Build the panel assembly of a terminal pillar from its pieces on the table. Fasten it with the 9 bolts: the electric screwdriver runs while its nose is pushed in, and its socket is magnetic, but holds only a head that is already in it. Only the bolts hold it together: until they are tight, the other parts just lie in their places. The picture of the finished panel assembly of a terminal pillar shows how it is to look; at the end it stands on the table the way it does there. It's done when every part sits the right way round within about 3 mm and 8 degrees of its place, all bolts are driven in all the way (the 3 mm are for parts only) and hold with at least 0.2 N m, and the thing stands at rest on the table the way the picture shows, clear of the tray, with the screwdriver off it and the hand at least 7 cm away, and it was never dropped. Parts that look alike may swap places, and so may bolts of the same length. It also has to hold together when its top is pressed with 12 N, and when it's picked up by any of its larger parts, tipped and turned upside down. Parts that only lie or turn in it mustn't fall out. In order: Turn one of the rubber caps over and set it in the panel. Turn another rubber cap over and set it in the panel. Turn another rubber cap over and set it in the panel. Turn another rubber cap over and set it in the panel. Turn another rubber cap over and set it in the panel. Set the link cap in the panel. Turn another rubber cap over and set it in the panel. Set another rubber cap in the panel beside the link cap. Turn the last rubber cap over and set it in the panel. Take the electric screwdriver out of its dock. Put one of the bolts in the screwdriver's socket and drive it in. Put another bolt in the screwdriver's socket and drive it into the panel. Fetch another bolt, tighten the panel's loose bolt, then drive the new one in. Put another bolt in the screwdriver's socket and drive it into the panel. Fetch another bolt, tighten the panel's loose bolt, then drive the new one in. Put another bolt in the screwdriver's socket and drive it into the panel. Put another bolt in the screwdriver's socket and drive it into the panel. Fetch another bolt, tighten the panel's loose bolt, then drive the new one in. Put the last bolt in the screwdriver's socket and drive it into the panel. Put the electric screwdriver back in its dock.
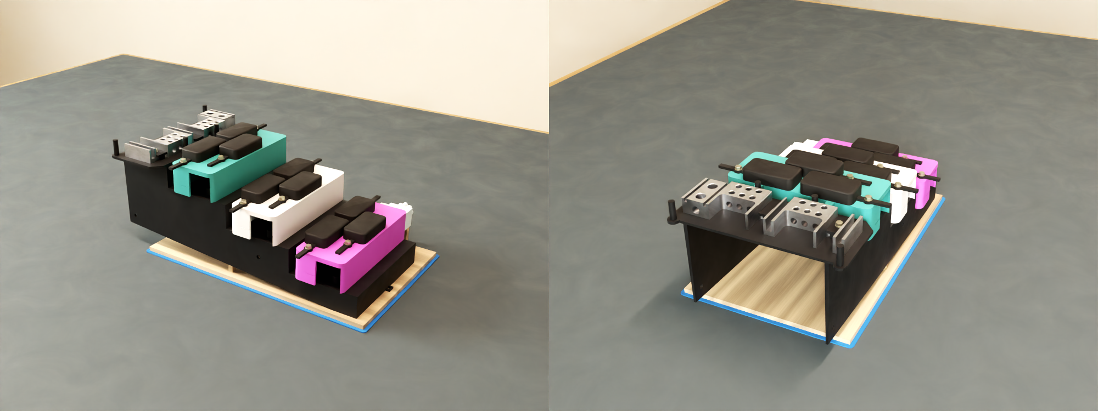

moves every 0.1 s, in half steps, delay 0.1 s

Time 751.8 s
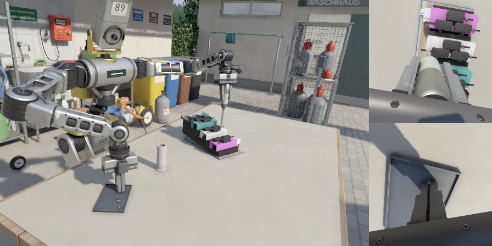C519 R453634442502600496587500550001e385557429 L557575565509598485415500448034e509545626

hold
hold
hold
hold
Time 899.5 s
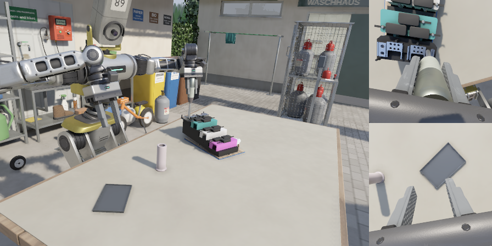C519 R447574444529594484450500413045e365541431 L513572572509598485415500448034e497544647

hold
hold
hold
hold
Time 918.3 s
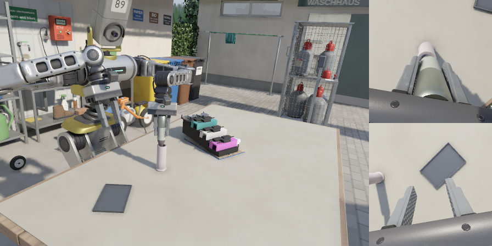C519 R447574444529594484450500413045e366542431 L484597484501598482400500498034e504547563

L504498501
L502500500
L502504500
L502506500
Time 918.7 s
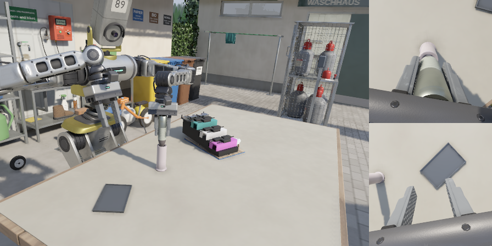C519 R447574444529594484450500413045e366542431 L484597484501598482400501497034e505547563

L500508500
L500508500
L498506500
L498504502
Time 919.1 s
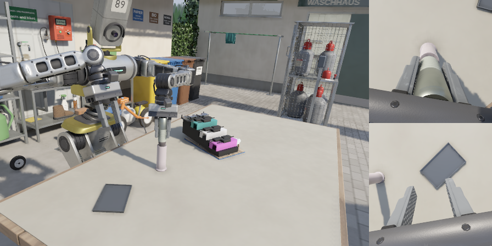C519 R447574444529594484450500413045e366542431 L484599484501598482400501498034e505548563

L498502502
hold
hold
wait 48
L498504502500500502536
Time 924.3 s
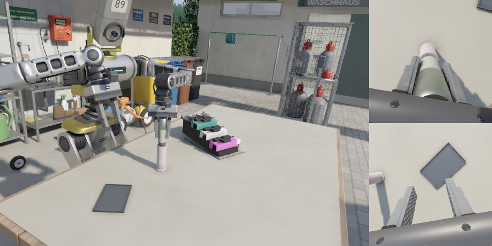C519 R447574444529594484450500413045e366542431 L484599484501598482400501498034e505548563

hold
hold
hold
L500500498
L500480498
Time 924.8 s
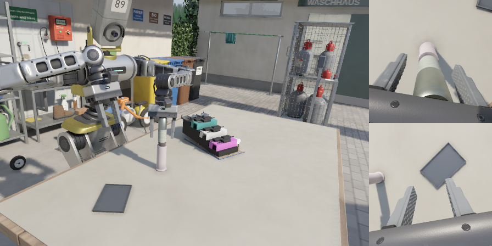C519 R447574444529594484450500413045e366542431 L484599485501598482400500498070e505548564

L502454498
L500438498
L500436500
L500454500
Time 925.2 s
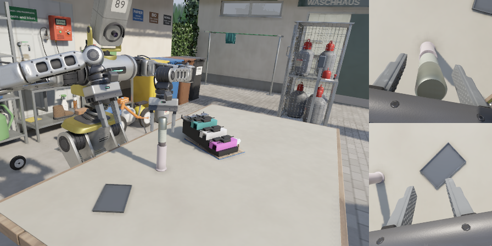C519 R447574444529594484450500413045e366542431 L484591484500598482400500497070e505544563

L498472502
L500472500
L502462500
L505454505500498500500
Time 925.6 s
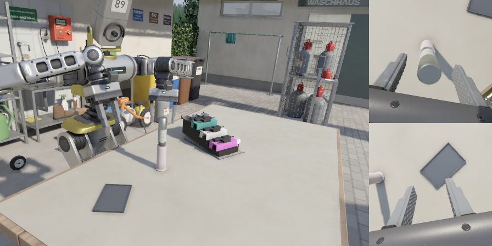C519 R447574444529594484450500413045e366542431 L484582485501598482400500497070e504540563

L510454519502494498503
L517464536500486498500
L522478553500478498494
L529490568500472498500
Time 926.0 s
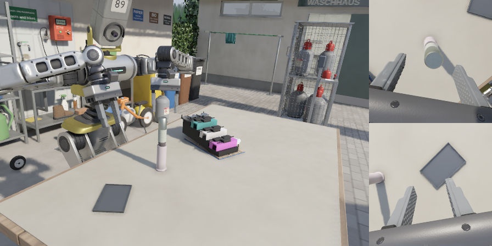C519 R447574444529594484450500413045e366542431 L486573489503598482400501492073e505535566

L533500581499470496500
L536506587499468496497
L536506587497466496494
L536504587497466496500
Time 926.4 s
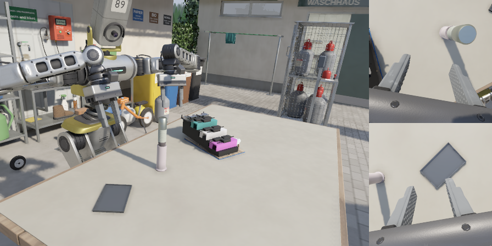C519 R447574444529594484450500413045e366542431 L493572506509598482405503470061e511534582

L536502585497466496497
L538500585495466497500
L540500586495466497497
L541502588495466497500
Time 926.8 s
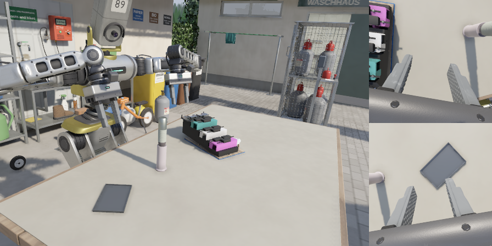C519 R447574444529594484450500413045e366542431 L501573525517597482416504446055e514536602

L539504589495468497496
L536504585493468497500
L533504579493468497500
L529504572495472497500
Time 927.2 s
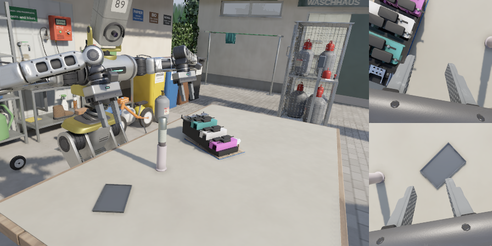C519 R447574444529594484450500413045e366542431 L510573544524595482433503426048e510538623

L524502563495476497497
L517502548495482497500
L512502530498490498500
L505500515500496500500
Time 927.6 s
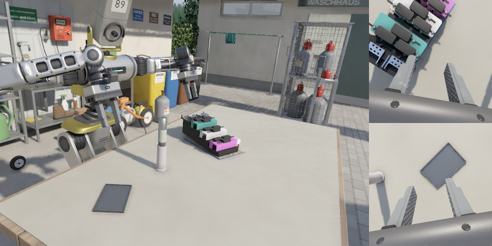C519 R447574444529594484450500413045e366542431 L515574558529594483448501415045e504540637

L501500504500498500500
hold
hold
hold
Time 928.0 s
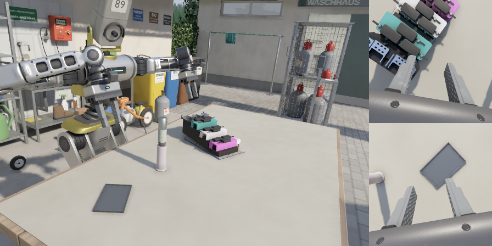C519 R447574444529594484450500413045e366542431 L516574560530594483450500414045e503541639

hold
hold
hold
hold
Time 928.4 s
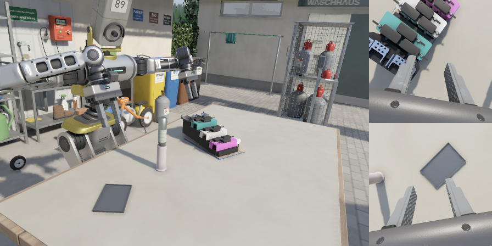C519 R447574444529594484450500413045e366542431 L516574560530594483450500414045e503541639

hold
hold
hold
hold
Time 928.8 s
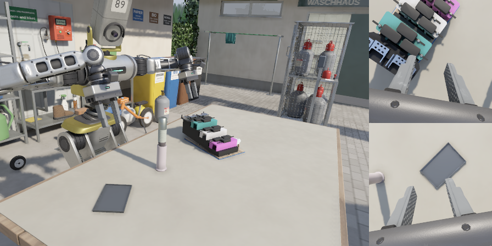C519 R447574444529594484450500413045e366542431 L516574560530594483450500414045e503541639

done
